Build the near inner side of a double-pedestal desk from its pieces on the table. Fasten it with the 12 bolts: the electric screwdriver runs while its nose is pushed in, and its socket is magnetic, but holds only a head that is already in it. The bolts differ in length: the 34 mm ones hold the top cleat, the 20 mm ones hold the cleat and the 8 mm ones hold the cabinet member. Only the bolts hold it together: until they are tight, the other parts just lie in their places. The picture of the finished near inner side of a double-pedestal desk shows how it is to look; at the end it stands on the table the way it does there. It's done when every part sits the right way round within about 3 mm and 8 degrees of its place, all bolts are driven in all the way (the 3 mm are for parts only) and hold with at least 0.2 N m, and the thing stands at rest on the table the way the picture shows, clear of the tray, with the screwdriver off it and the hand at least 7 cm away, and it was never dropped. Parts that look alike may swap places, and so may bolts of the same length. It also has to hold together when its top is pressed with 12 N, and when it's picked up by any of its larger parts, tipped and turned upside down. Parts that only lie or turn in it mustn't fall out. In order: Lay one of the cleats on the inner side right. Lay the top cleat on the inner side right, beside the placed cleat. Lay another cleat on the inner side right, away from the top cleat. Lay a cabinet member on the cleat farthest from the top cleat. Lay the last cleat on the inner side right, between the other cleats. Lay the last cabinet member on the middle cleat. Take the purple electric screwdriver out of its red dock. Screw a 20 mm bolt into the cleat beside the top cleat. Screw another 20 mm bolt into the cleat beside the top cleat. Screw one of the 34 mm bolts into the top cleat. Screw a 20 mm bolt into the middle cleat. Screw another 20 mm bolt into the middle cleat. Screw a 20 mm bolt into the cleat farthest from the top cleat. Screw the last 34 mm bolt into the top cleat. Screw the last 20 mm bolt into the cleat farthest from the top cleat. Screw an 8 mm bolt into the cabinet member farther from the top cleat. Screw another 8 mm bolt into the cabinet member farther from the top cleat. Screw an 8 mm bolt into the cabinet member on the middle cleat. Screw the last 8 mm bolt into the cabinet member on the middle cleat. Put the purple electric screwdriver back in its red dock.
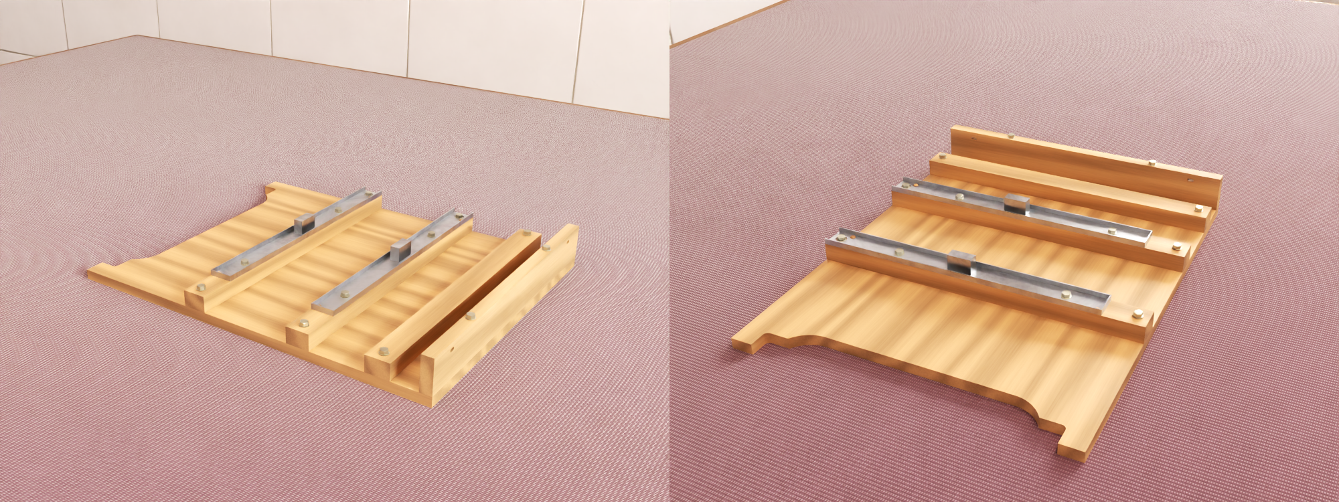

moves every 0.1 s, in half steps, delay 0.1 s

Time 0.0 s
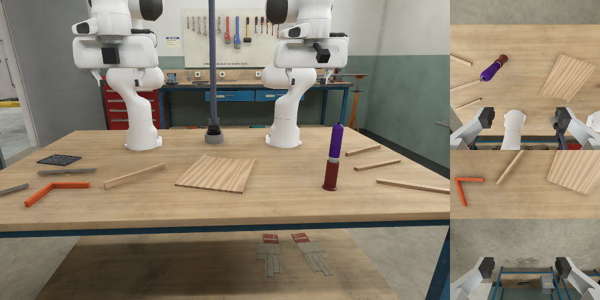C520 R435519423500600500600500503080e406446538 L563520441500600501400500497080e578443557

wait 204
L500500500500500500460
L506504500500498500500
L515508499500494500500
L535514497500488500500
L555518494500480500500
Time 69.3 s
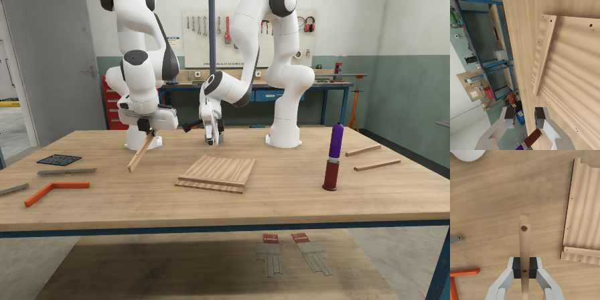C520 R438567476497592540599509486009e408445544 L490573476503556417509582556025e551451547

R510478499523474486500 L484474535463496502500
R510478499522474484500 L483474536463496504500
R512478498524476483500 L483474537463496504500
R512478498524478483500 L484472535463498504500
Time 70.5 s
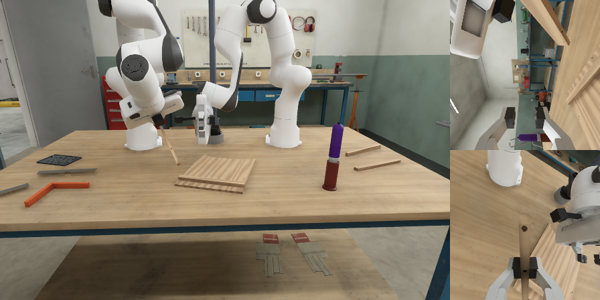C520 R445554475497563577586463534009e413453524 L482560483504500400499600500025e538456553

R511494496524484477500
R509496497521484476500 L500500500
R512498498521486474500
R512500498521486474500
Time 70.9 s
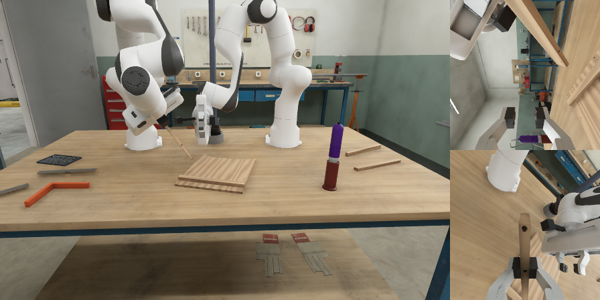C520 R448553474498551586573442536009e414458517 L482560483503500400500600500025e538456552

R510502499523486473500
R509506497523488473500
R511510496522490471500
R511514496520490472500
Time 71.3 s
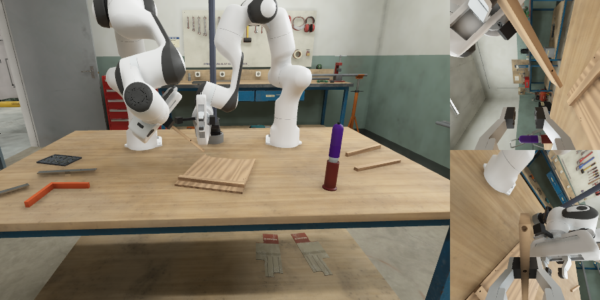C520 R450554474498537593557424532009e415465509 L482560483503500400500600500025e538456552

R509514497520490472500
R509516497522492471500
R509518495522494471500
R509518495521494469500
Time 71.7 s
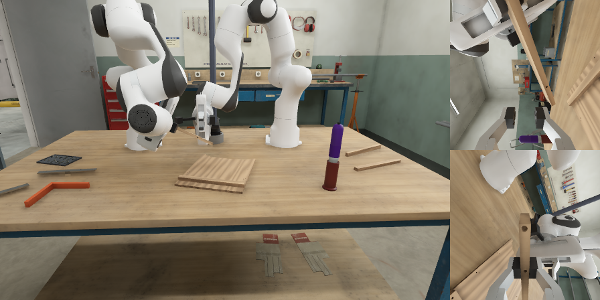C520 R452557473498523597537410522009e415473501 L482560483503500400500600500025e538456552

R509514495519494470500
R507510496519496470500
R506506494520496472500
R507504496519496475500
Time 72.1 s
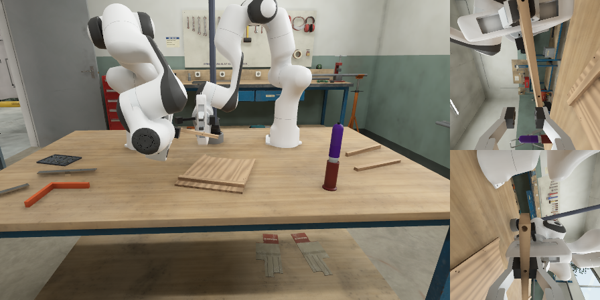C520 R454559472498511599518402512009e415480496 L482560483503500400500600500025e538456552

R505504496516498478500
R503502497511500483500
R501502497506500492500
hold
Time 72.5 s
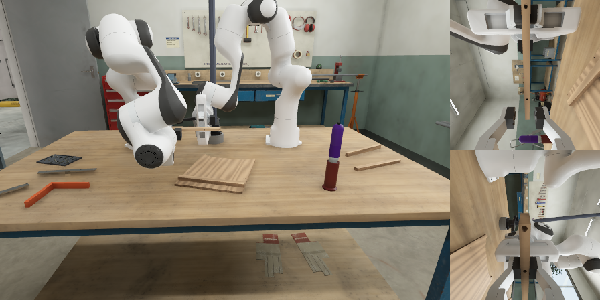C520 R455560471497501600501400501009e414487492 L482560483503500400500600500025e538456552

R500500500
hold
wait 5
R500500500502500499500
hold
